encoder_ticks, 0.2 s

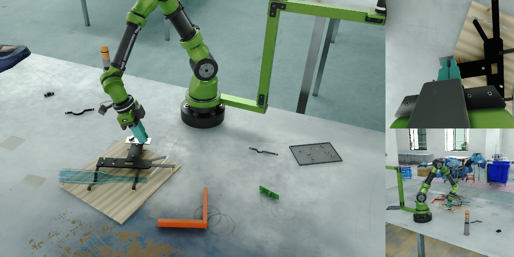R joints 53 23 24 123 -10 59 -159, 269 -105 53, -11 33 -94, 94 33 1, 6. Camera 1054 430 787, -73 -33 -60, -41 91 0
2648,2314,2324,3449,1934,2718,242,6

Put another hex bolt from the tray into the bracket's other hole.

2646,2314,2324,3452,1934,2713,245,20
